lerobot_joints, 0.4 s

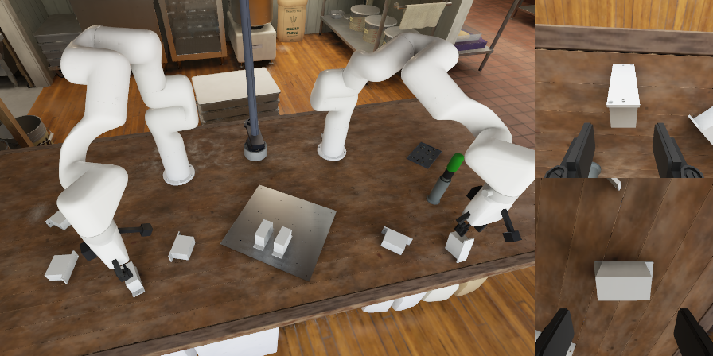R joints 4 8 -22 128 4 45 -131, 500 -470 877, 0 0 -100, 94 34 0, 89. L joints 8 33 -35 94 21 59 -31, 613 532 890, 0 0 -100, 4 -100 0, 55. Camera 989 -172 1624, -68 16 -71, 22 98 0
{"right_j1.pos": 3.7, "right_j2.pos": 7.7, "right_j3.pos": -21.7, "right_j4.pos": 128.0, "right_j5.pos": 4.2, "right_j6.pos": 44.7, "right_j7.pos": -130.9, "right_grip.pos": 100, "left_j1.pos": 8.1, "left_j2.pos": 33.1, "left_j3.pos": -34.8, "left_j4.pos": 94.3, "left_j5.pos": 21.2, "left_j6.pos": 59.4, "left_j7.pos": -30.9, "left_grip.pos": 62}

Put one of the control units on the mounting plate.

{"right_j1.pos": 3.5, "right_j2.pos": 8.8, "right_j3.pos": -21.5, "right_j4.pos": 128.4, "right_j5.pos": 4.9, "right_j6.pos": 43.4, "right_j7.pos": -131.4, "right_grip.pos": 100, "left_j1.pos": 8.1, "left_j2.pos": 33.1, "left_j3.pos": -34.8, "left_j4.pos": 94.3, "left_j5.pos": 21.2, "left_j6.pos": 59.4, "left_j7.pos": -30.9, "left_grip.pos": 62}
